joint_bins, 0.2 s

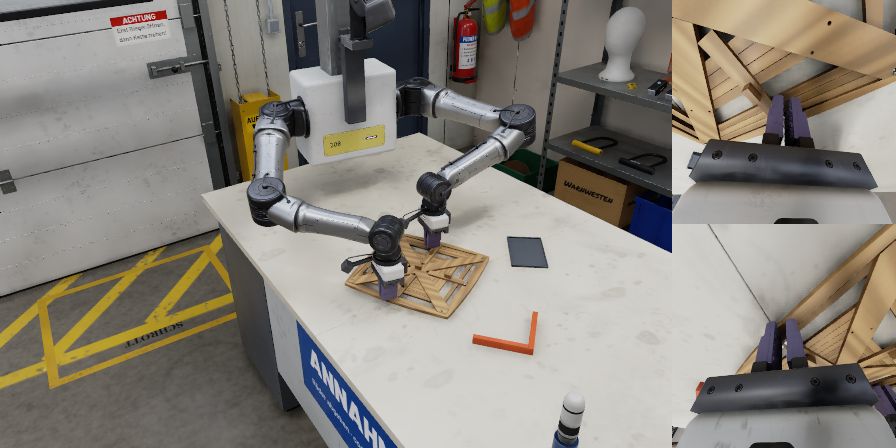R joints 76 23 -85 74 -102 86 -37, 616 -123 27, 0 0 -100, -100 5 0, 10. L joints 89 30 -108 111 82 -73 -11, 451 90 26, 0 0 -100, -100 5 0, 7. Torso joints 216. Base. Camera 1651 -568 896, -82 26 -51, 33 94 -6

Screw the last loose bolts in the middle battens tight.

128 128 128 128 128 128 128 16 128 128 128 128 128 128 128 16 128 128 128 128
